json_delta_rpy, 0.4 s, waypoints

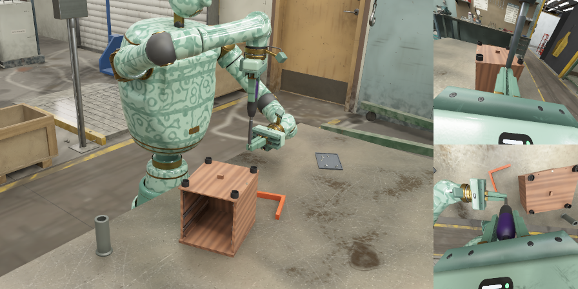R 481 -93 386, 0 0 -100, 34 -94 0, 31. L 480 -85 212, 0 -100 -6, -100 0 1, 3. Base. Camera 1248 -1213 809, -58 71 -40, 77 64 3

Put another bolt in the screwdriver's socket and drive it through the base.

{"right": {"position": {"x": -0.2, "y": -0.6, "z": -4.5}, "rotation": {"roll": 0.2, "pitch": 0.2, "yaw": 0.0}, "grip": 0.19}, "left": {"position": {"x": -0.2, "y": -0.6, "z": 2.4}, "rotation": {"roll": -0.4, "pitch": -0.2, "yaw": 0.0}, "grip": 0.04}, "base": {"forward": 0.0, "left": 0.1, "turn_left": 0.0}}
